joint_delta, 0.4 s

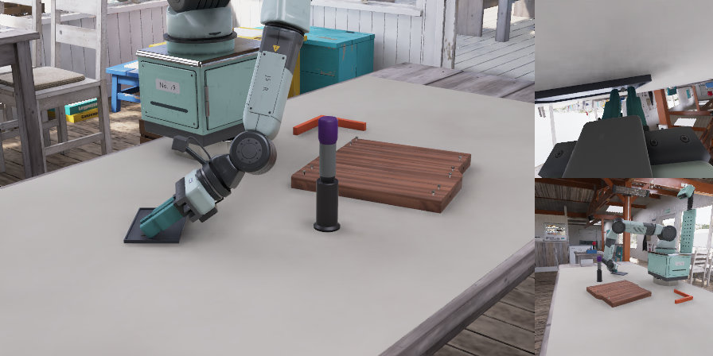R joints 16 77 -24 93 -47 42 -29, 273 -433 21, -55 -62 -56, 74 -67 0, 13. Camera 1287 -1265 583, -62 70 -34, 75 66 -1

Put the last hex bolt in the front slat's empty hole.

R500500500500500500500487
